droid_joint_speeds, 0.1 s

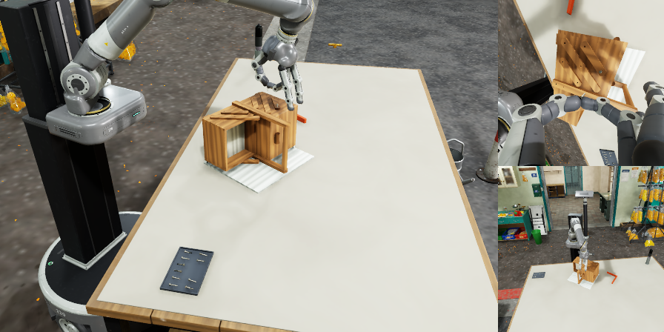R joints -26 39 -1 65 -28 115 -8, 567 292 271, -34 3 -94, 94 -10 -34, 0, tips 0 -12 158, 30 112 166, 0 8 160, -30 113 166. Torso joints 680. Base. Camera 1168 -934 855, -40 73 -55, 88 48 0

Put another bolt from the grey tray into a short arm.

[-0.23, 0.48, 0.14, -0.75, -0.45, 0.74, -0.44, 1.00, 0.000, 0.000, 0.000, 0.000, 0.000, 0.000, 0.000, 0.000, 0.000, 0.000, 0.000, 0.000, -0.001, 0.000, 0.000, 0.00]
